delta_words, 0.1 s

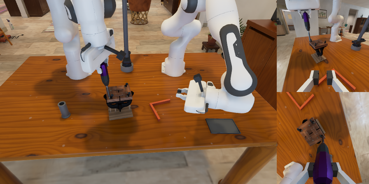R -143 343 585, 6 100 4, -33 6 -94, 32. L 195 471 579, -93 8 35, 36 0 93, 15. Camera 669, 1 63 78, 100 -1 0

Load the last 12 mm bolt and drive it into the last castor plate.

R up 4 tipaway 0 close 9 L right 0
